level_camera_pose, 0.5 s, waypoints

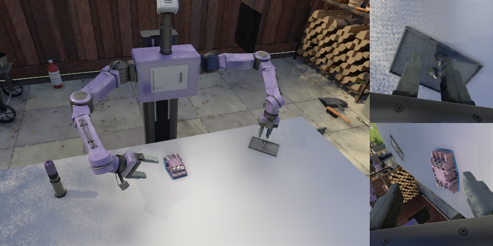R -110 818 730, 74 54 39, -54 83 -13, 86. L 455 904 1058, -4 100 0, 99 4 -15, 30. Base. Camera 958, 3 62 78, 100 -4 0
R472705432574554539446583487086 L614726514496600500599504485030 B500500500

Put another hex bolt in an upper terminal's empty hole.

L617727516500600500600500499030
